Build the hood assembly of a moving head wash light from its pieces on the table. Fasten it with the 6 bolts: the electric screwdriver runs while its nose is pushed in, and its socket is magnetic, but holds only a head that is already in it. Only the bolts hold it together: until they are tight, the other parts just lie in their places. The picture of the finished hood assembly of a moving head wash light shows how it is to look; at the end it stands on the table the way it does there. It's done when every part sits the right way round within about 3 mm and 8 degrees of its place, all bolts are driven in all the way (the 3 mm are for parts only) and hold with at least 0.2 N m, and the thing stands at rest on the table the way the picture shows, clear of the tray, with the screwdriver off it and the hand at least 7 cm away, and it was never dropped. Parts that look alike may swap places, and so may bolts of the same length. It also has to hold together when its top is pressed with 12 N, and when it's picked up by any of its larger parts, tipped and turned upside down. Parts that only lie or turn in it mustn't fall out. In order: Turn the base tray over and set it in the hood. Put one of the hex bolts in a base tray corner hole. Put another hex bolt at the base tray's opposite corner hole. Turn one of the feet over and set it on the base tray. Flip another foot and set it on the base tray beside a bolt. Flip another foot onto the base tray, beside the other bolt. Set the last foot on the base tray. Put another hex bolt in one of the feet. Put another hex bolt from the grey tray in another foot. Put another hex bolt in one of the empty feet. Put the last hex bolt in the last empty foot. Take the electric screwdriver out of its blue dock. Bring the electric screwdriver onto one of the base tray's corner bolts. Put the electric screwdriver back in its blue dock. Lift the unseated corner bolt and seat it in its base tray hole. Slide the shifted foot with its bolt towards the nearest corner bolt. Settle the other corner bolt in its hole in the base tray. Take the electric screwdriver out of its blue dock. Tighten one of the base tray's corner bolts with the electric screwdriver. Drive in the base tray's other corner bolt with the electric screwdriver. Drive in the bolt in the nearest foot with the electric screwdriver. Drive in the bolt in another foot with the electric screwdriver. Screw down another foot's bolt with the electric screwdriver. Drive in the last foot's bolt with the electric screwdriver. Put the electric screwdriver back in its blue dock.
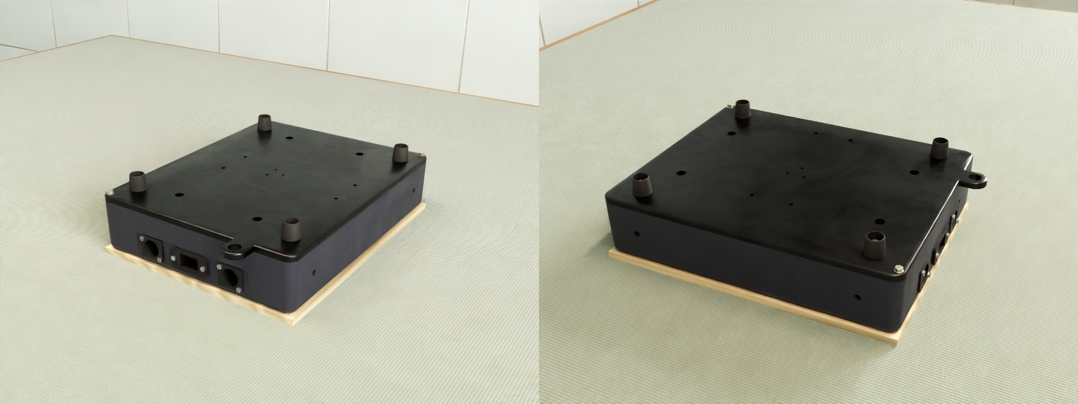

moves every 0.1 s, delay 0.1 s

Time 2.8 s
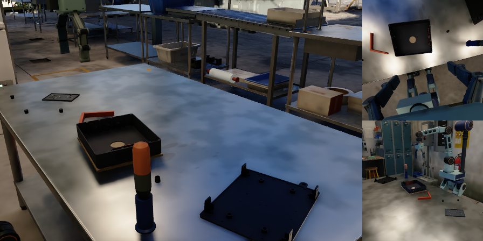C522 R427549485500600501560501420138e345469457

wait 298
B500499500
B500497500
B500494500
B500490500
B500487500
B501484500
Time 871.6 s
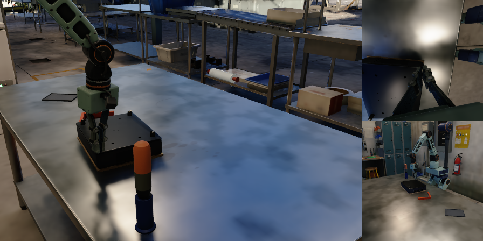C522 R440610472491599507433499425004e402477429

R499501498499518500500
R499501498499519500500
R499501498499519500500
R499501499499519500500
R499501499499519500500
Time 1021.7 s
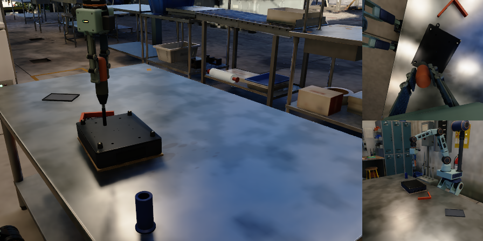C522 R443562495496600501535501594036e368472452

R508498552501501500500
R508500551
R508502551500501499500
R507502550501501499500
R507502552501501499500
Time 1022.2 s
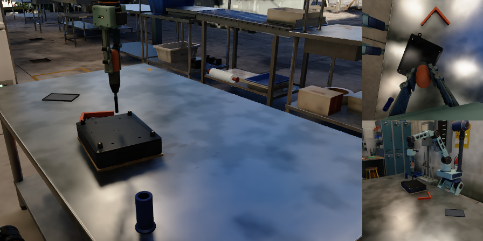C522 R447562523496600501537501593036e381479463

R507504551
R506505549501501500500
R505505542
R504504533
R503503523
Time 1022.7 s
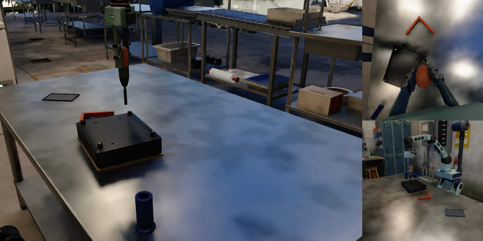C522 R450565549496600501538501592036e392493480

R503502514
R501500506
hold
hold
hold
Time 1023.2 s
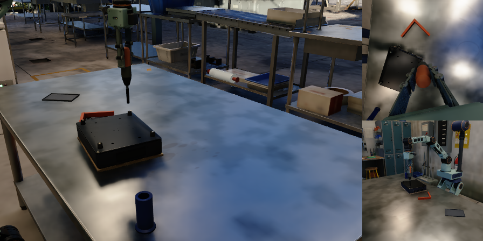C522 R451566555496600502538500592036e394498486

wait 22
R501500499
R501501498500501500500
R502503497
R503504497
R503506497
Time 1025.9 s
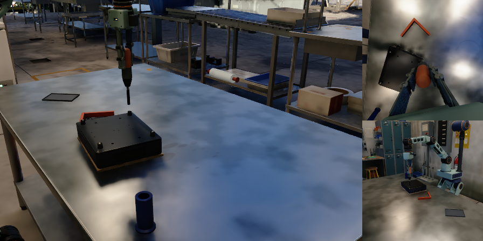C522 R452568554496600502539500592036e395498485

R503507497
R503506498500500499500
R502504498
R500502499
R500500499
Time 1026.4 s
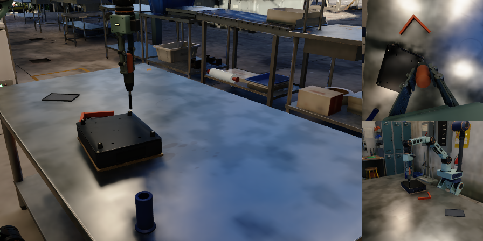C522 R453571553497600502539500592036e395498485

hold
R499499500
R499499500
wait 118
R499499501
hold
R499498501
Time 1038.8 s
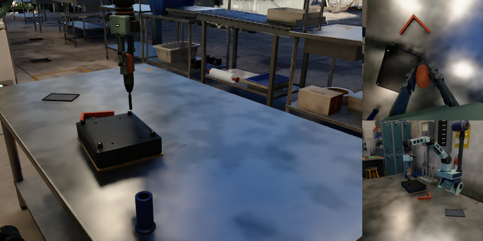C522 R453572553497600502539500592036e395498485

hold
hold
R500499500
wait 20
R500500500
R500502500
R500505500
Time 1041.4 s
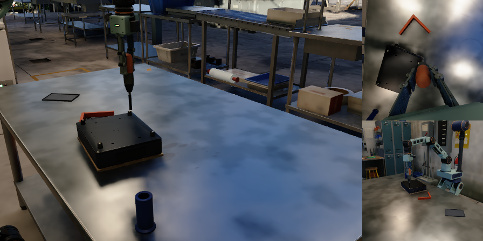C522 R453572553497600502539500592036e395498485

R500505499
R499505500
R500505499
hold
hold
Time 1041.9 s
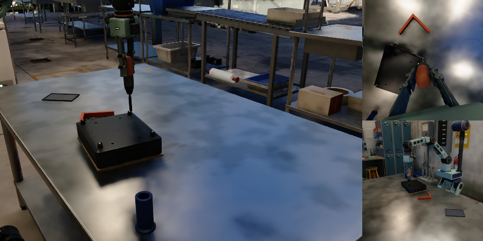C522 R453574553497600502539499592036e395498485

R500504499
R500505500
R500505500
hold
R500505499
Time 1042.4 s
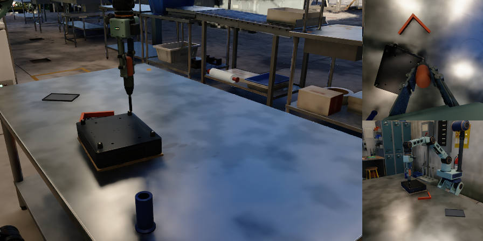C522 R453574553497600502539499592036e396498485

R500505500
R500505500
R500506500
hold
hold
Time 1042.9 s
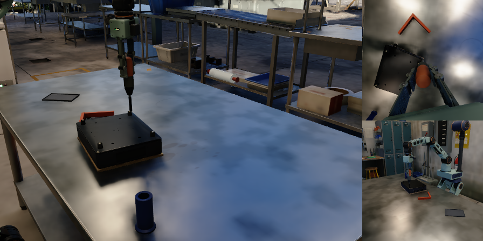C522 R453575553497600502539499592036e396498485

R500505500
hold
R500506500
hold
hold
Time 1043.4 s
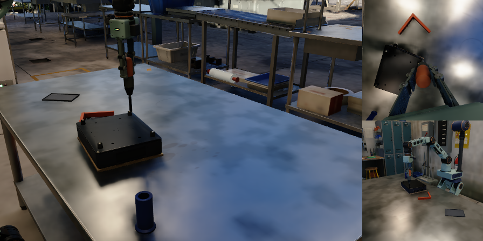C522 R453575553497600502539499592036e396498485

hold
R500506500
hold
hold
hold
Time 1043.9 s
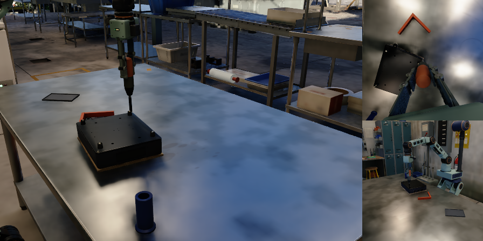C522 R453575553497600502539499592036e396498485

hold
hold
hold
hold
hold
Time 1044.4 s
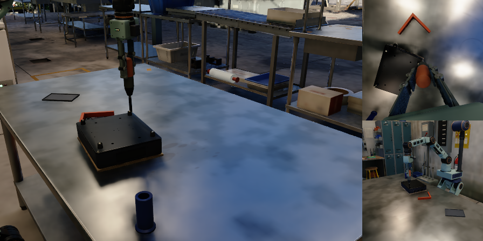C522 R453575553497600502539499592036e396498485

hold
hold
R500506500
hold
hold
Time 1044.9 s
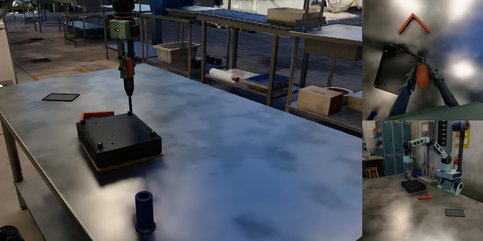C522 R453576553497600502539499592036e396498485

hold
R500506500
hold
R500506500
hold
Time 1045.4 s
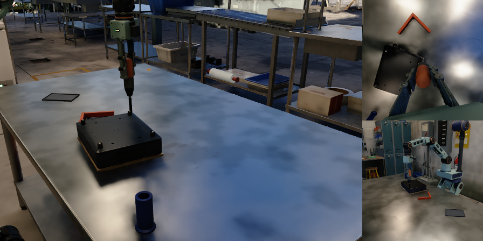C522 R453576553497600502539499592036e396498485

R500506500
hold
R500506500
hold
hold
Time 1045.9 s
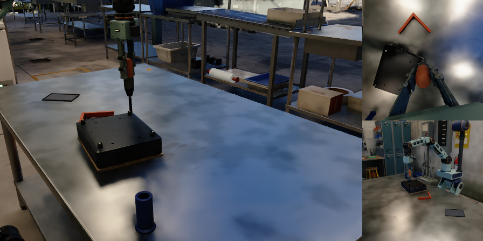C522 R453576553497600502538499592036e396498485

hold
R500507500
hold
hold
hold
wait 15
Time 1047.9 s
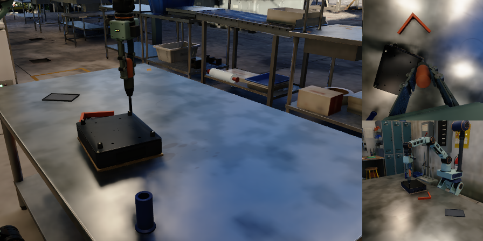C522 R453576553497600502539499592036e396498485

hold
hold
hold
hold
hold
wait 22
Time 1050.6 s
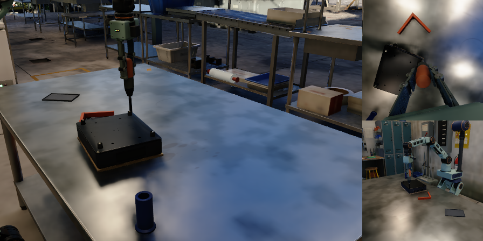C522 R453576553497600502539499592036e396498485

hold
hold
hold
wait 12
R500506500
R500505500500499501500
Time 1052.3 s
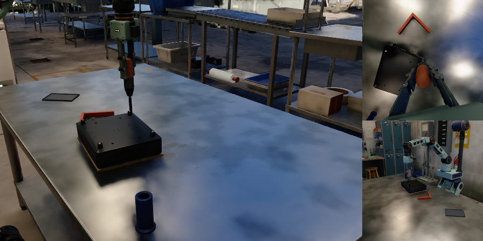C522 R453576553497600502539499592036e396498485

R500503500500498501500
R500501500500497500500
R499498500500497500500
R500495500500498500500
R500492500500498501500
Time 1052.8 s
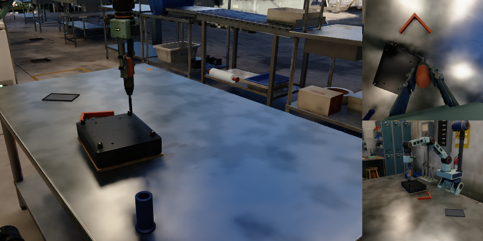C522 R453575553497600502535499594036e396498485

R499486500
R498483498500500500500
R498484495500501499500
R498484493500502499500
R497487492500503500500
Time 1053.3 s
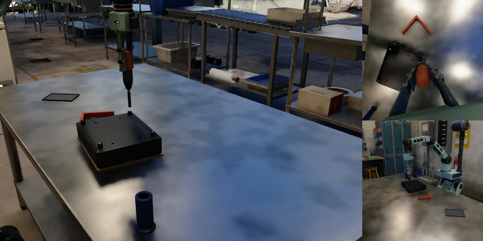C522 R452569552497600502535499594036e395497484

R496491491
R496495490500502500500
R497497493500502500500
R498498496
hold
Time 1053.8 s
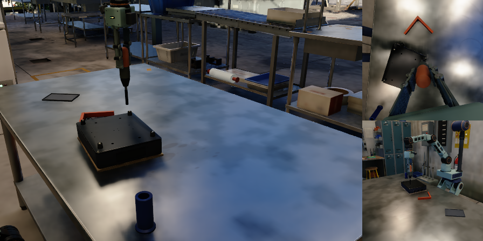C522 R450565548497600502539499592036e392492480

hold
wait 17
R500499500
R501501499
R503503499
R504505498
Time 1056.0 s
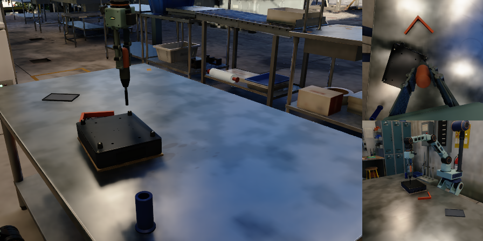C522 R451566547497600502539499592036e392492480

R504506497
R503506497
R502505499
R501503500
R501501499
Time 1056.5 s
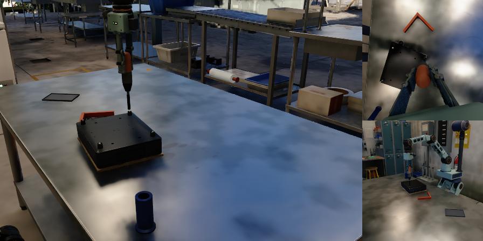C522 R453570546497600502539499592036e393493480

hold
hold
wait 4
R499500500
R499503501
R500505501
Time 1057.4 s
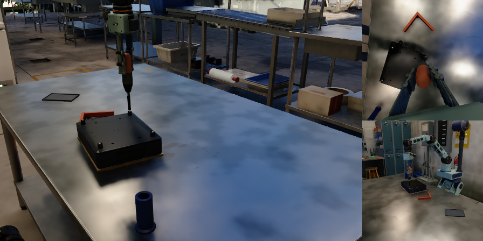C522 R453570546497600502539499592036e394493480

R500505500
R500505500
R500506499
R500505500499500501500
R500504499
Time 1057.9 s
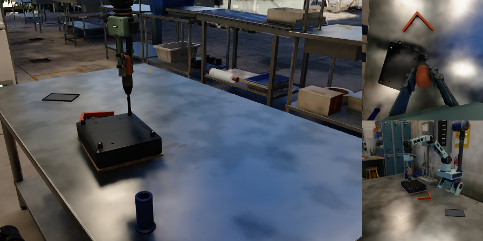C522 R453572547497600502539499592036e394494480

R500505500
hold
R500505500
hold
R499505499
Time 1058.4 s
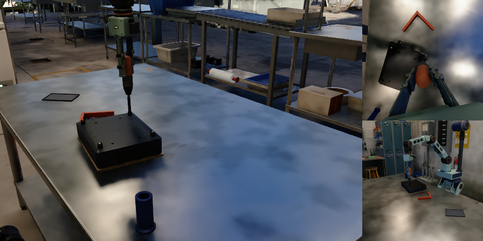C522 R453573547497600502539500592036e394494480

hold
R500505500
R500505500
R500506500
hold
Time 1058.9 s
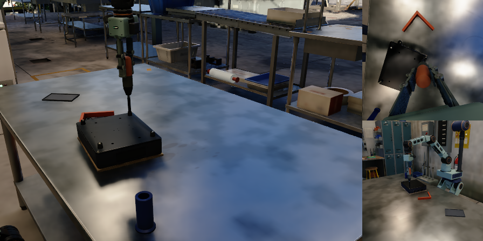C522 R453573547497600502539500592036e394494480

hold
hold
hold
hold
R500506500
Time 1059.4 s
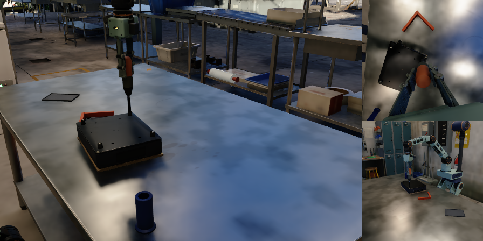C522 R453573547497600502539500592036e394494480

hold
hold
hold
R499506500
hold
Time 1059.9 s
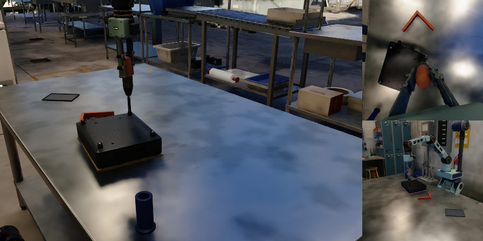C522 R453573547497600502539500592036e394494480

hold
R500505500500500501500
hold
R500506500
hold
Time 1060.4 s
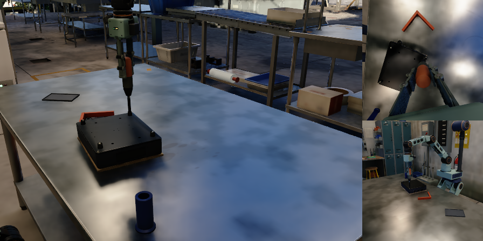C522 R453574547497600502539500592036e394494480

hold
hold
hold
hold
R499506500
